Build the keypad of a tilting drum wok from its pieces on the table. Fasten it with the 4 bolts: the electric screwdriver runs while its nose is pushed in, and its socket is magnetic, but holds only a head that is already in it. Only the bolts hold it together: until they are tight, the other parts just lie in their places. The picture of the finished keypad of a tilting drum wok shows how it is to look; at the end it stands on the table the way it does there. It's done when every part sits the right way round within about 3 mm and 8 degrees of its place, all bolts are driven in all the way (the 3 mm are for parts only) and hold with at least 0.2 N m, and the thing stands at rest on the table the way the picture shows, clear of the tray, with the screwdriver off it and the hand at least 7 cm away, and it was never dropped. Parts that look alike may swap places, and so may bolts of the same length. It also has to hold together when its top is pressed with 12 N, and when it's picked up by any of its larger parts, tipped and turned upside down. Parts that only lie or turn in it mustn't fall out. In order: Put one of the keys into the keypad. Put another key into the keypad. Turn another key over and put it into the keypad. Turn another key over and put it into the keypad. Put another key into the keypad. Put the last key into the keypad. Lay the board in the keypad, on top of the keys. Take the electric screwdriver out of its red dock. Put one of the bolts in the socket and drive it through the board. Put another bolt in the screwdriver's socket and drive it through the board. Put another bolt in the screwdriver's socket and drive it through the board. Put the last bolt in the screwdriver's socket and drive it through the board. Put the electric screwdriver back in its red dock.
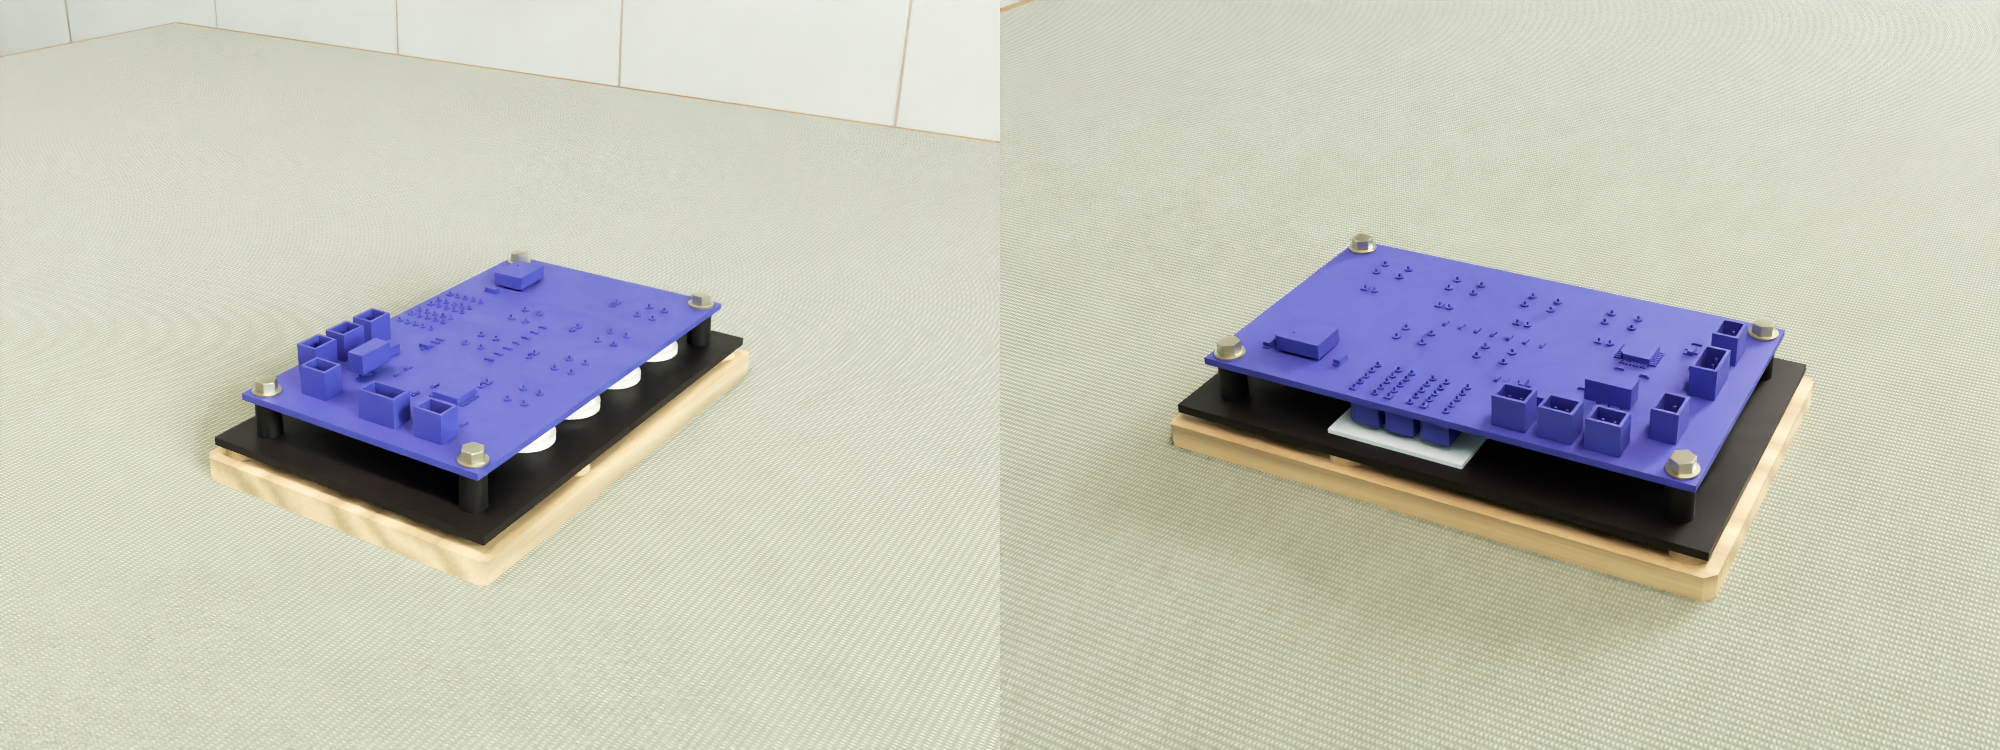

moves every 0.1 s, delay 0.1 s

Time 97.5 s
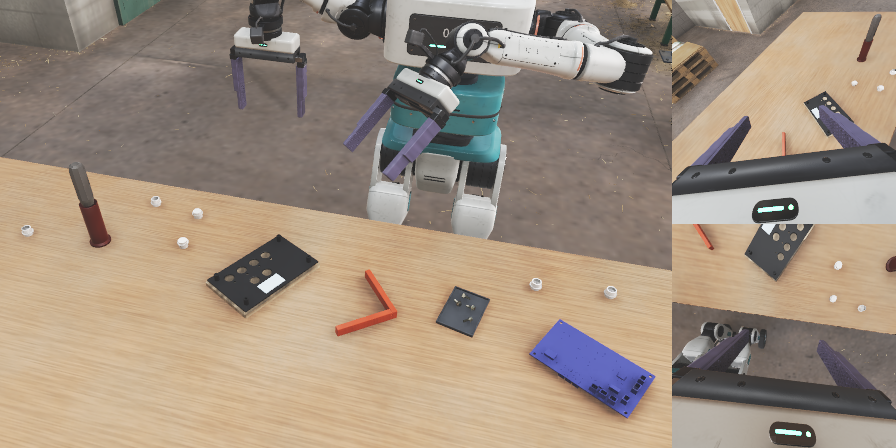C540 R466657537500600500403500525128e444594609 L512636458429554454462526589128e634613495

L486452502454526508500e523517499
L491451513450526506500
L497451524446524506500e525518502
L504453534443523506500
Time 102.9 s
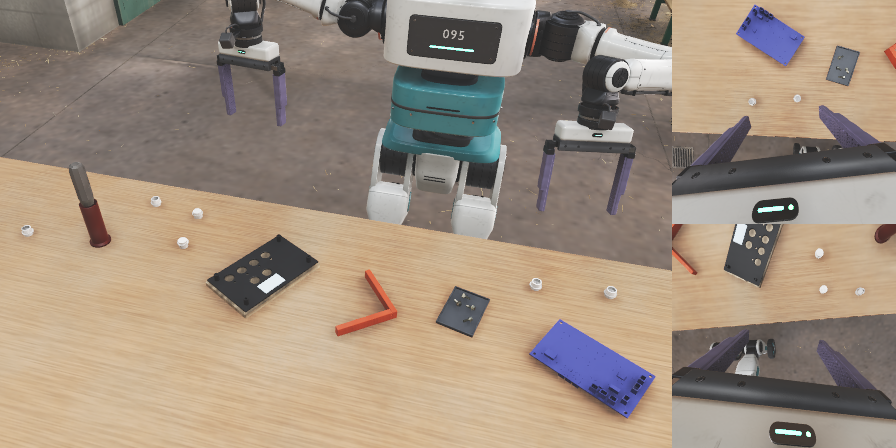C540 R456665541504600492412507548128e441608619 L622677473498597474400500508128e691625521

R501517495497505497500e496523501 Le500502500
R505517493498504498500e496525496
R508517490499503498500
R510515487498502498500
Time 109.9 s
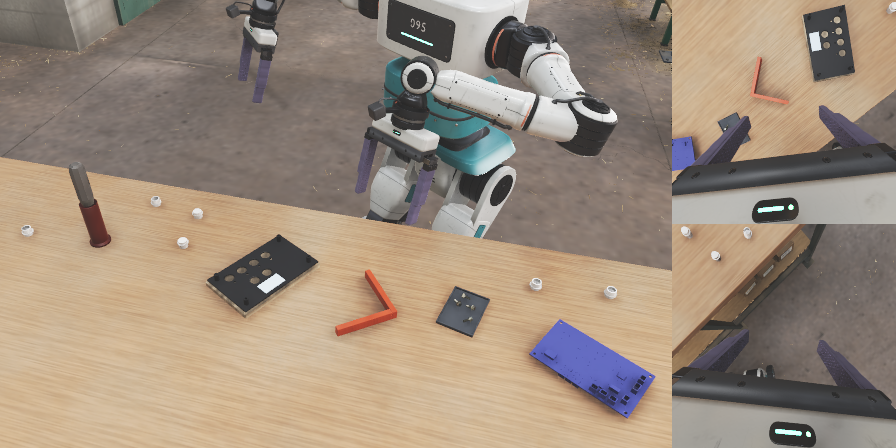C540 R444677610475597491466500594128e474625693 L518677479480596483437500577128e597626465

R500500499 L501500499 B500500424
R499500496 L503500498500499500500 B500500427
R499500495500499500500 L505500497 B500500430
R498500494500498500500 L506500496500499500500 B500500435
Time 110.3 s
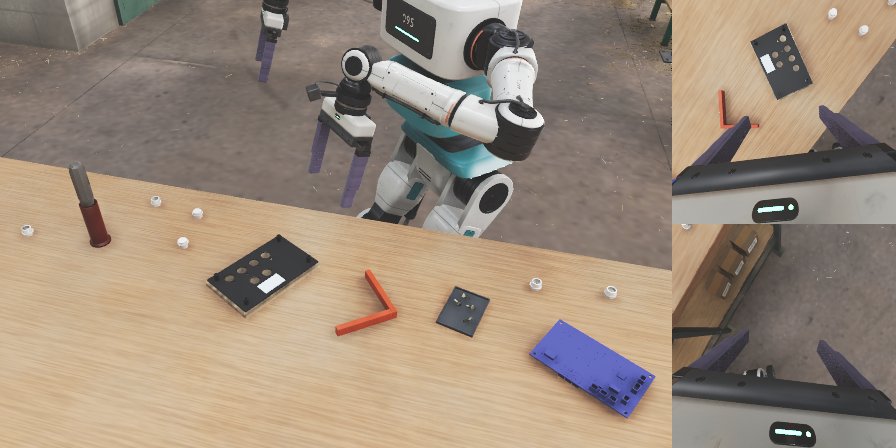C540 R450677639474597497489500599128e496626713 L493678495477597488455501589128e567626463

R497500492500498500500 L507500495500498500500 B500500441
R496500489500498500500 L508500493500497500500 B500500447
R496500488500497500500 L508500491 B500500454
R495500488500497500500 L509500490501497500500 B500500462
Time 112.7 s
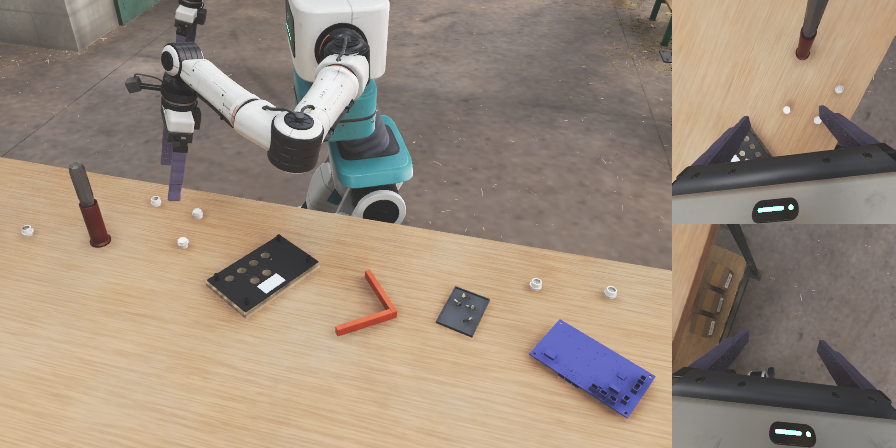C540 R389678645475597500502500600128e442626709 L412678496476597492468500595128e483626452

R500499496500499500500 L504499497500499501500 B499500511
R496499490500498500500 L508500492500498501500 B499500520
R493500485501496500500 L511501488500497500500 B500500530
R493500483501496500500 L513500488500496500500 B501500539
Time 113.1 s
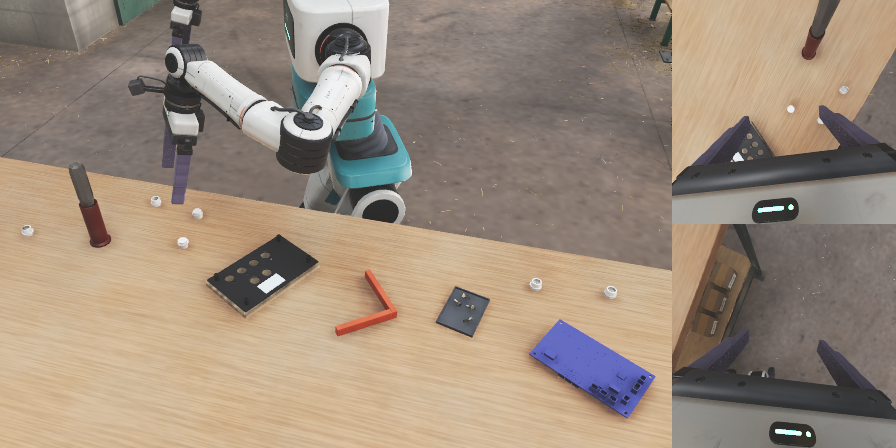C540 R386678637475597498495500600128e433626703 L419678490476596490462500592128e496626450

R494500482500496500500 L514500488500496500500 B501500548
R495500483500496500500 L514500489500496500500 B501500555
R496500484500496501500 L514500490500496500500 B500500562
R497500485499497501500e493497490 L513500492500497500500 B500500568
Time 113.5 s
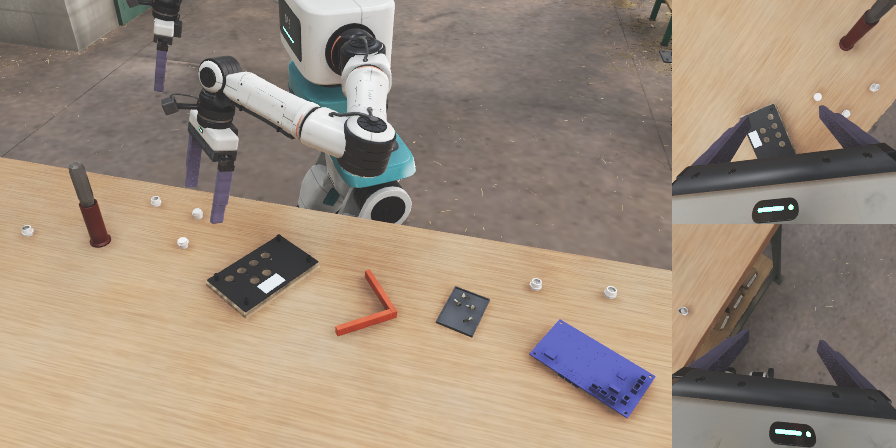C540 R378678610476597494474500596128e410626682 L441677473478596485443500582128e526625450

R499500486499497500500 L512500494500497500500 B500500572
R500499489500498500500 L511500496500497499500 B500500575
R500500491500498500500 L509501497 B500500578
R500500493 L507500498500499500500 B500500580
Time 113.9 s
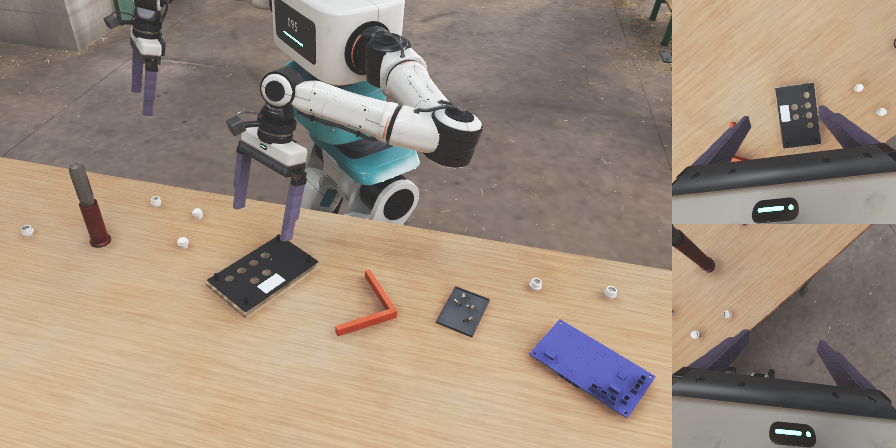C540 R377678574478597487449500586128e390626653 L474677459483596480423500564128e562625459

R501500495500499501500 L505500499 B500500580
L502500500500499500500 B500500578
R500499502 L499500500 B500500575
R499500504 L496500500500501500500 B500500572
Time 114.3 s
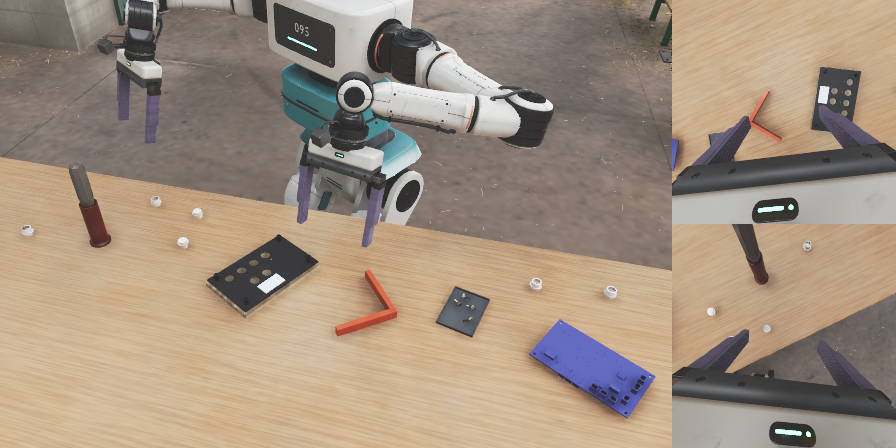C540 R385678541482597482429500570128e378626621 L508678454489596476409500542128e593624477

R497500506500501500500 L494500500 B500500567
R496500507500502500500 L492500500500502500500 B500500562
R495500509500503500500 L489500499500502499500 B500500555
R494500511500503500500 L488500498500502499500 B500500547
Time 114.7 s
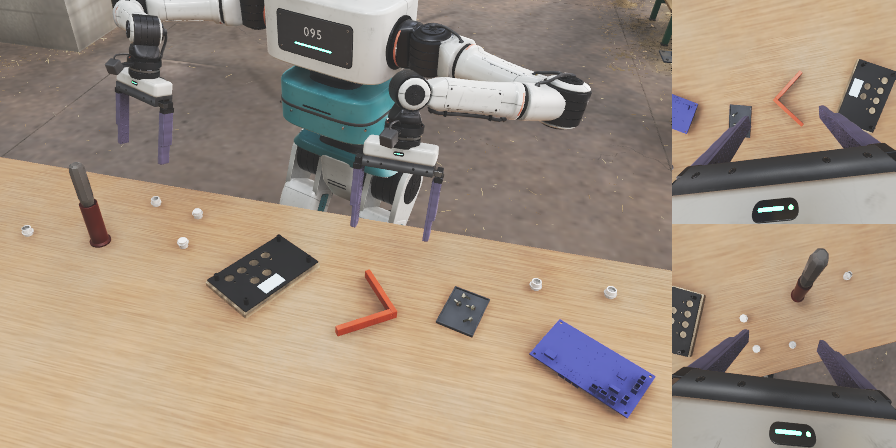C540 R395678520485597479417500556128e373626598 L532678457493596474403500525128e610625492

R492500513500503499500 L485500497500503500500 B500500538
R491500514500503499500 L484499497500504500500 B500500530
R490500515499504500500 L483499496500504500500 B500500521
R490500515500504500500 L482500496500504500500 B500500511
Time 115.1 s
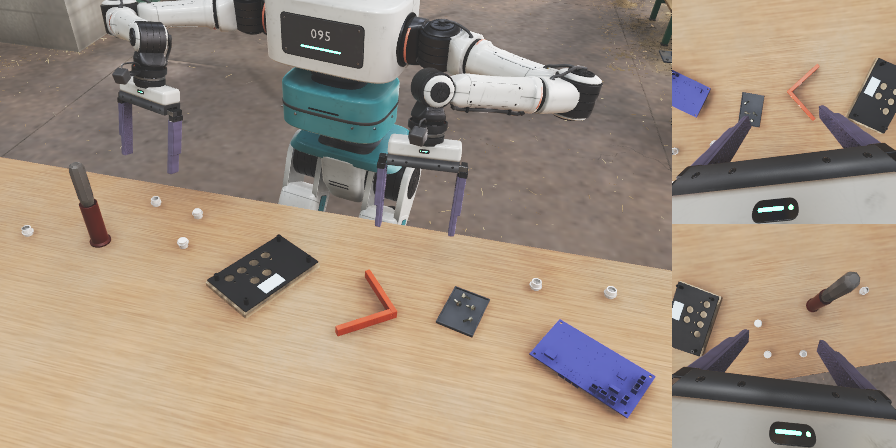C540 R399677513487597478414500551128e372626592 L540677458495597474402500519128e614625497

R489500516500504500500 L481500496500504500500
R490501515500504500500 L483500497500504500500
R494500510 L488500498
R498500505500501500500 L494500499500501500500
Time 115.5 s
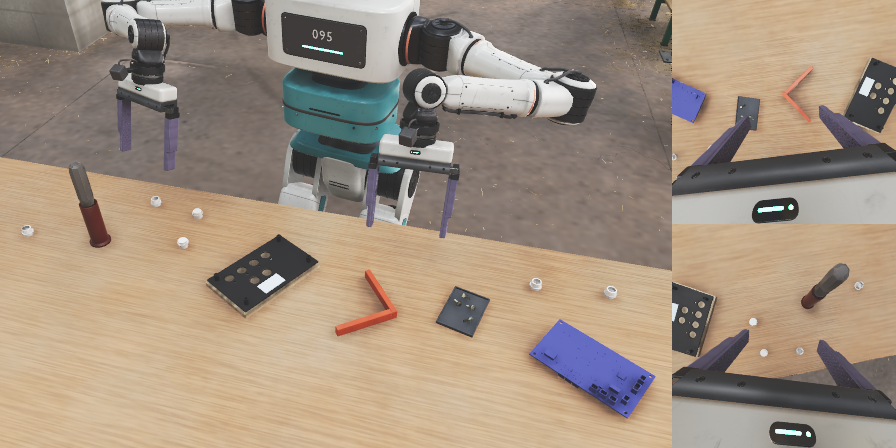C540 R396678518486597478417500555128e371626598 L534677457494597475403500524128e610626493

R499500502
hold
hold
hold
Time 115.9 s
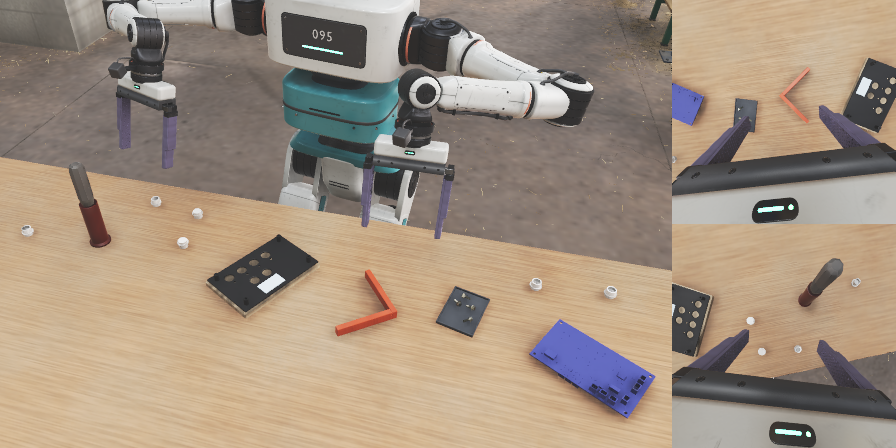C540 R396678519486597478417500556128e371626599 L533677457494597475403500524128e608626492

hold
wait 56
R499502501500502500460
R498505503500505500460
R497511506501511499460
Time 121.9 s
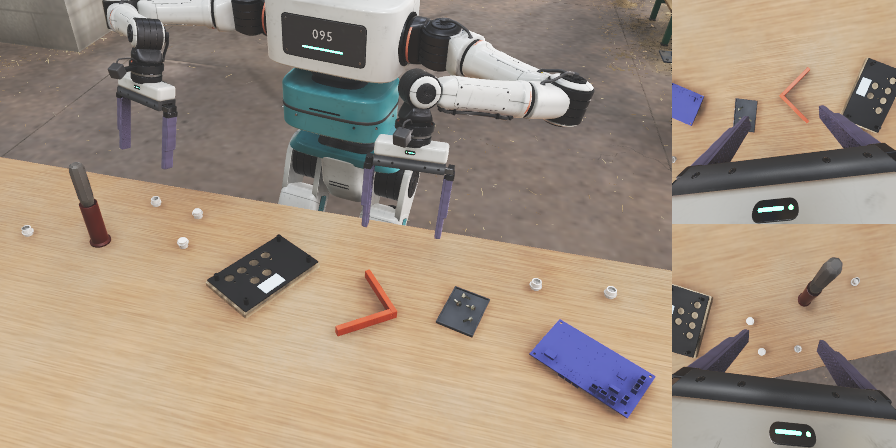C540 R395679520485597479419500559127e371626600 L533677457494597475403500524128e608626492

R495518511501519499460
R492525515501526499460
R489532519501533500460
R488537522501538501464
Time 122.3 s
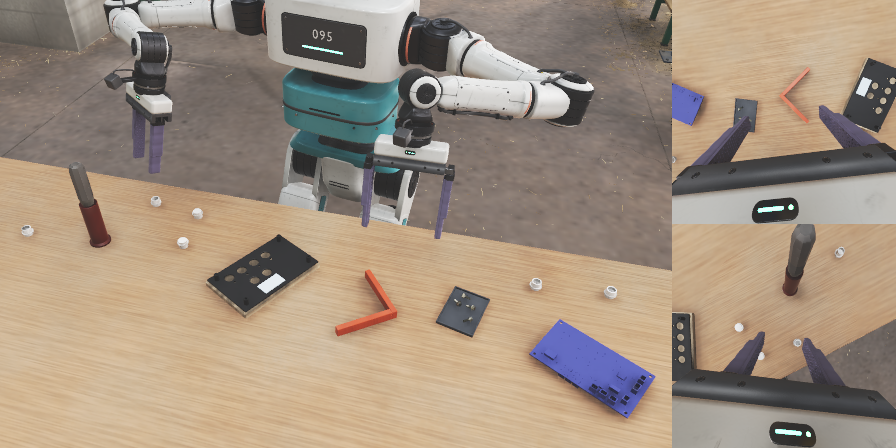C540 R392689526480597487447500585049e371629601 L533677457494597475403500524128e608626492

R489538523500538501500
R490537521499535502500
R491536516499528502500
R494532511500520502500
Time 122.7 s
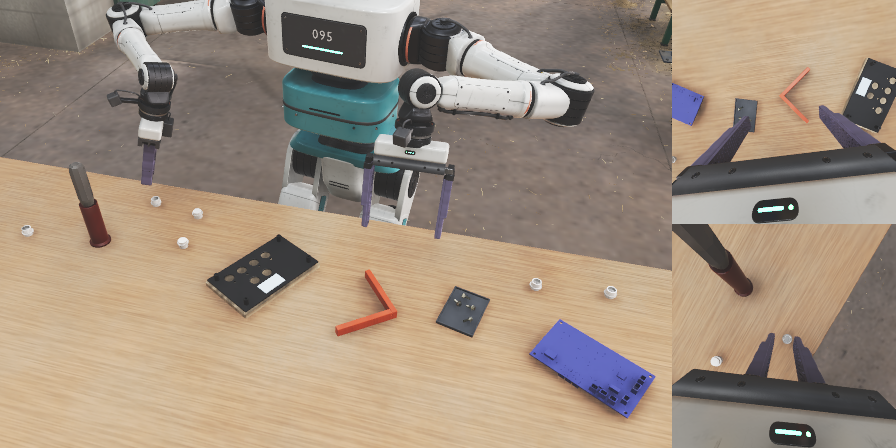C540 R387706534473596499496500600035e372634602 L533677457494597475403500524128e608626492

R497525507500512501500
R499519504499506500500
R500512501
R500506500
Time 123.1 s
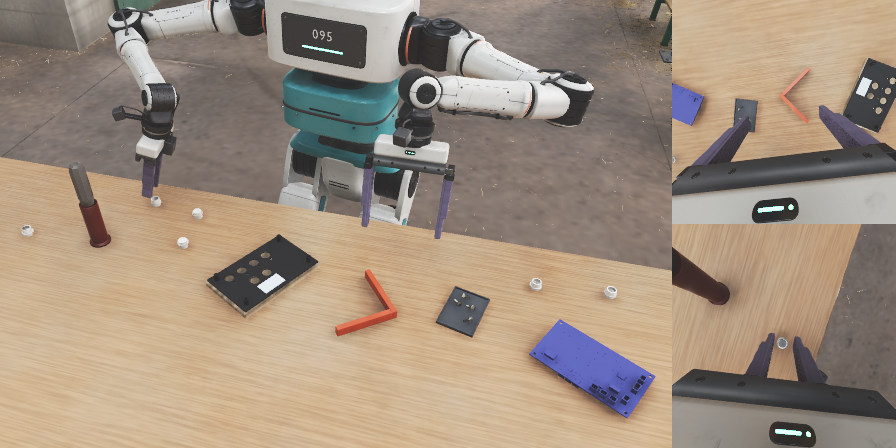C540 R386715536473596502509501600035e372637602 L533677457494597475403500524128e608626492

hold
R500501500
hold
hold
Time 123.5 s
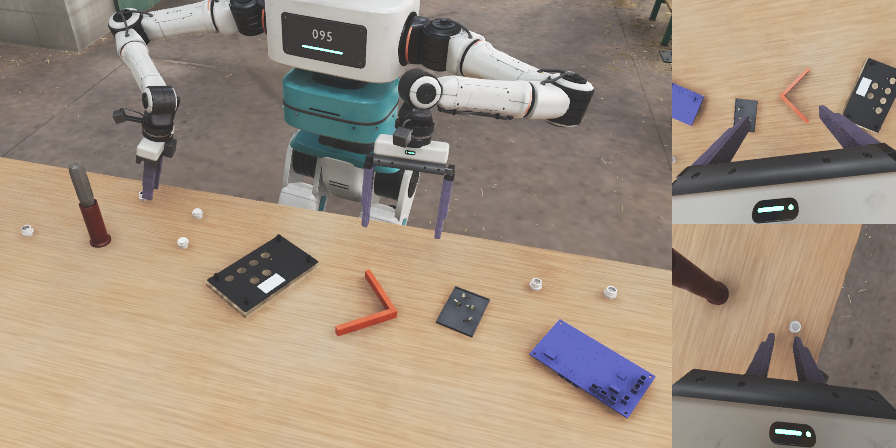C540 R386715536473596502508501600035e372637602 L533677457494597475403500524128e608626492

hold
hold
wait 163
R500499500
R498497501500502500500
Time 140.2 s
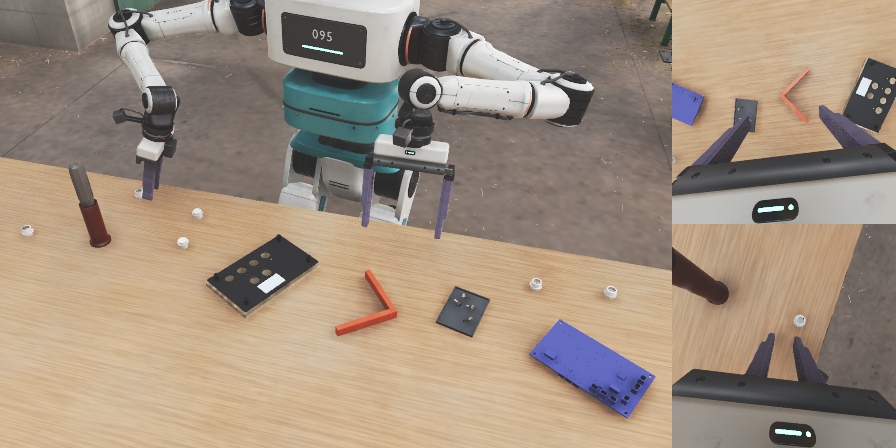C540 R386715536473596502508501600035e372637602 L533677457494597475403500524128e608626492

R495494504500504500500
R490491507500508500500
R485490510500512500500
R482492512500514500500
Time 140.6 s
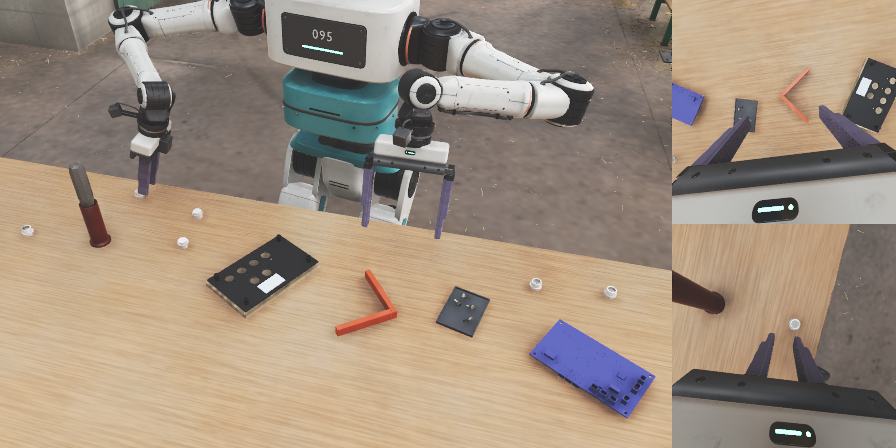C540 R382712539473596505520501598035e372635605 L533677457494597475403500524128e608626492

R482496513501514500500
R483501512501513500500
R486505510500511501500
R492509507500507501500
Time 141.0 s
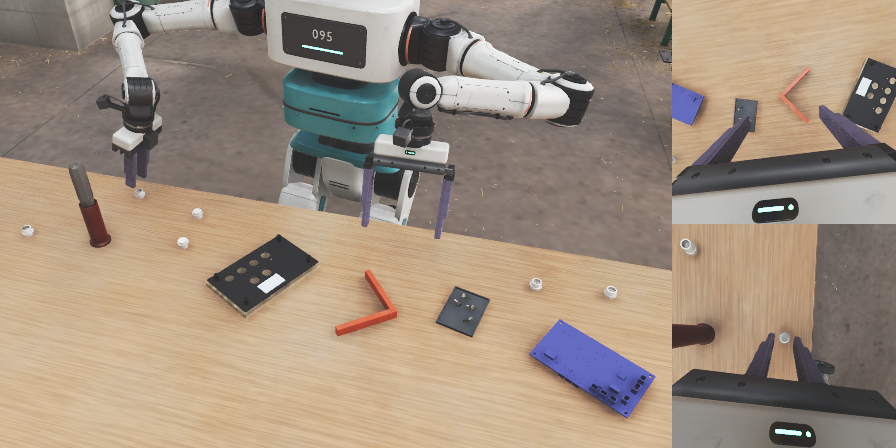C540 R375711544474596510537500593035e372634608 L533677457494597475403500524128e608626492

R496510503500503500500
R499508500
R500505500
R500503500
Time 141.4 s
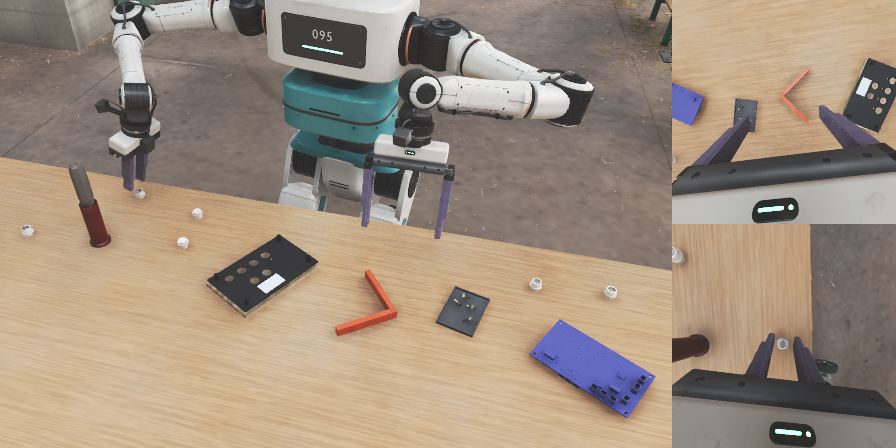C540 R374715545475596511541500591035e372635609 L533677457494597475403500524128e608626492

R500501500
hold
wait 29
R500502500
R500506500
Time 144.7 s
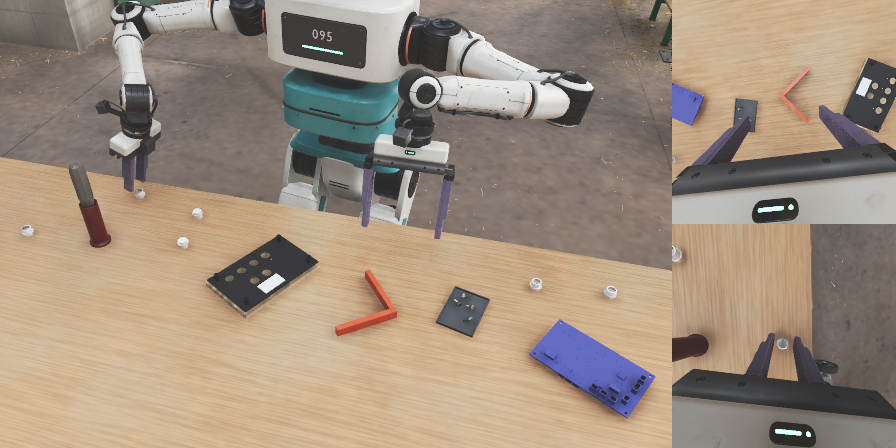C540 R374716545475596511541500591035e372635609 L533677457494597475403500524128e608626492

R500509500
R500509499
R500508500
R500507500
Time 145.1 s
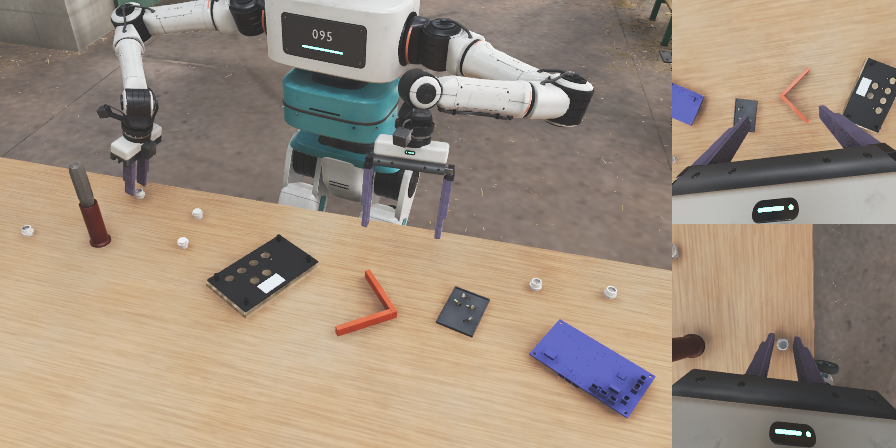C540 R374719545475596511541500591035e372636608 L533677457494597475403500524128e608626492

R500505500500500500465
hold
hold
hold
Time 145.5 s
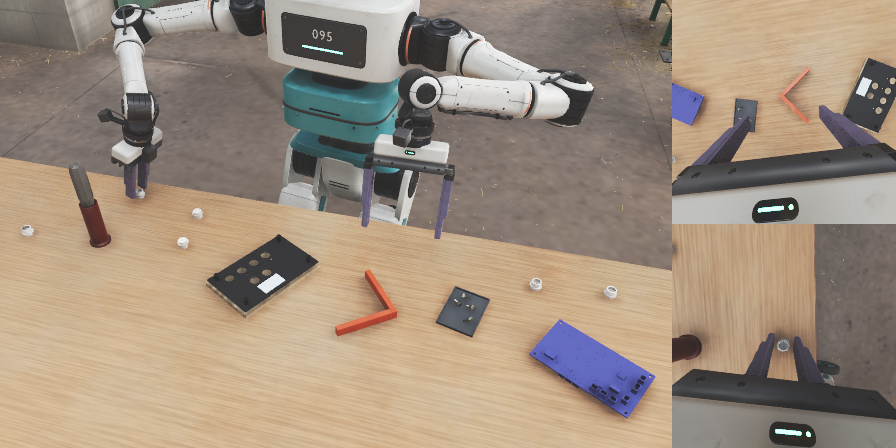C540 R374721545475596511541500591027e372636608 L533677457494597475403500524128e608626492

hold
hold
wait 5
Re501507502
hold
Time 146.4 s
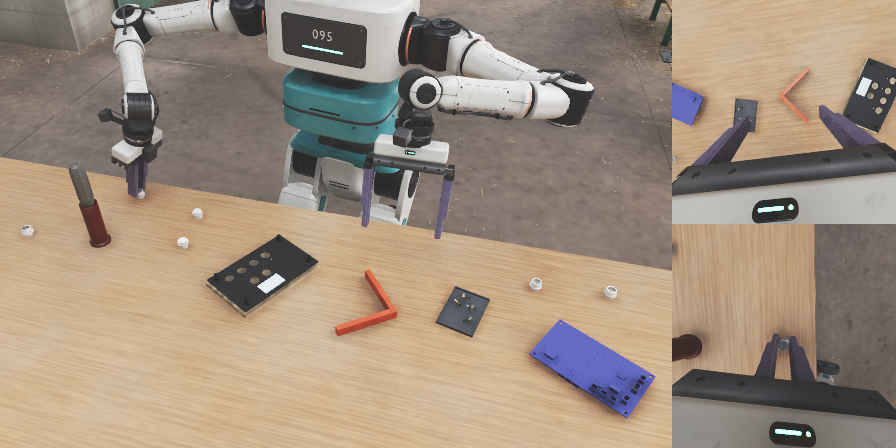C540 R374721545475596511541500591019e372638608 L533677457494597475403500524128e608626492

hold
hold
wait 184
L500500500500500500460
R500498500 L504502500500497500460
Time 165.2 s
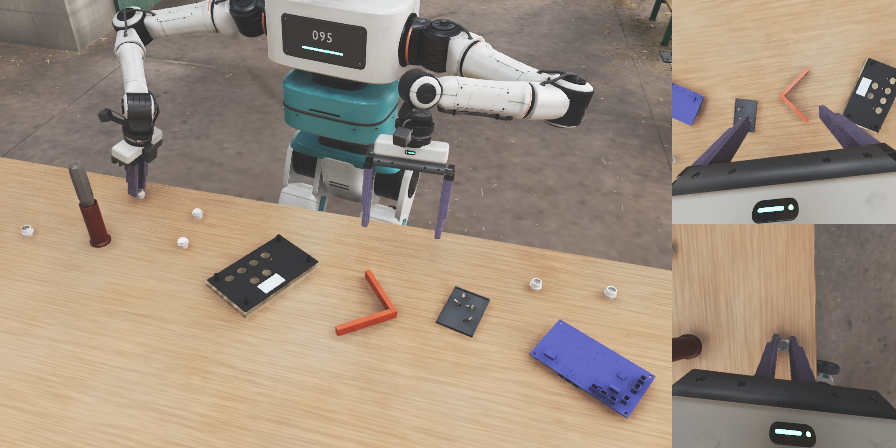C540 R374721545475596511541500591019e372638608 L533677457494597475403500524128e608627492

R500494500 L510504501501494500460
R501489500 L519507502502489499500
R503485498500499500500 L527509503502484499500
R508482494500496500500 L536513503502478498460
